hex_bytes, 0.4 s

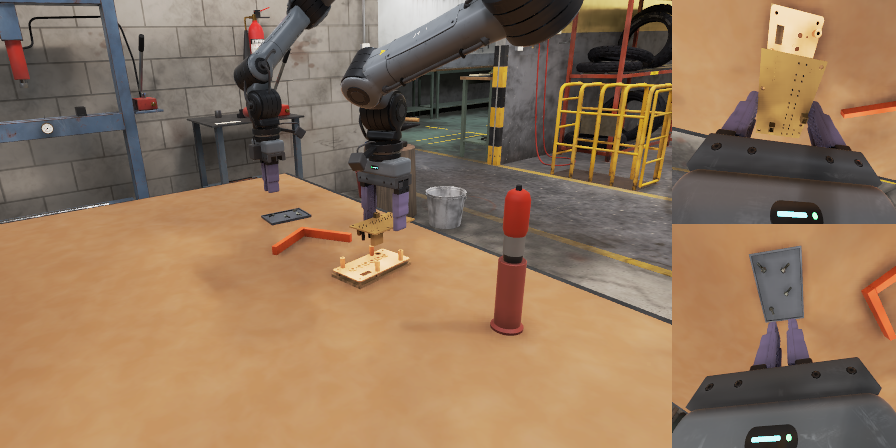R -181 308 1179, 0 100 0, 54 0 -84, 14. L 82 302 870, 0 100 0, -68 0 74, 67. Base. Camera 400, -1 33 94, 100 4 0

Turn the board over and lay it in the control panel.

800800800800800800D959248018C980080080063E800800800
